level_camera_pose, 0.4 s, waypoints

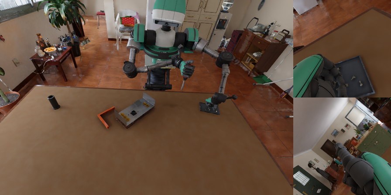R 334 386 680, 82 -9 -56, -57 -12 -82, 0, tips 66 94 80, 22 36 69, 5 32 58, -11 29 54, -27 36 68. L 568 731 701, 24 96 -11, -7 -10 -99, 0, tips 17 -38 106, 19 -51 108, 7 -43 71, -10 -41 62, -21 -40 56. Base. Camera 1515, 5 68 74, 100 -7 0
R584596420582491444443488418000t500500500i500500500m500500500r500500500l500500500 L642683425524596489493490401000t500500500i500500500m500500500r500500500l500500500 B500500500

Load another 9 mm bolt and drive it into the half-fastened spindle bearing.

R583596420581492442441488420000t498501500i501502497m500503499r500502498l499501497 L635678426513594468475472407000t500499500i500501499m500500499r500500499l501500500
